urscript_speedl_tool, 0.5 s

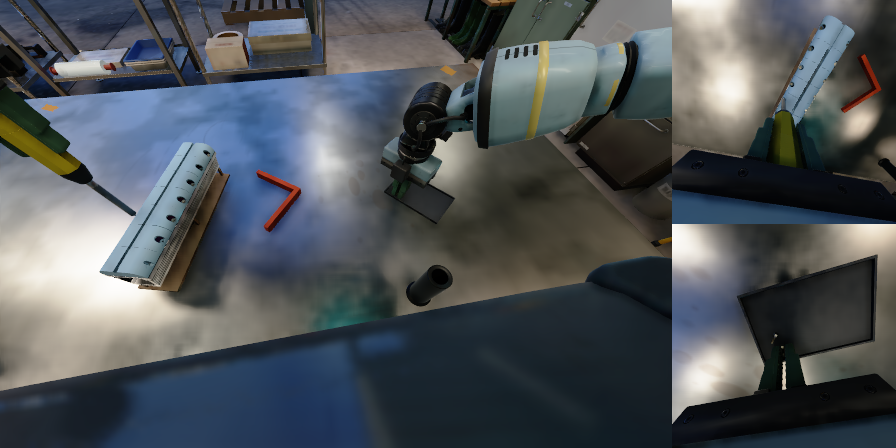R 156 434 358, 0 100 0, 74 0 -68, 6. L -379 190 235, 1 100 0, 99 -1 17, 30. Base. Camera 1209, 0 85 52, 100 0 0

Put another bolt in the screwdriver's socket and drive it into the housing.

speedl(in_tool([0.000, 0.000, 0.000, 0.00, 0.00, 0.00]), a=5) # right
rq_move(247) # right
speedl(in_tool([0.001, 0.000, 0.007, 0.00, 0.00, 0.00]), a=5) # left
rq_move(254) # left
set_base([0.000, 0.000, 0.000])
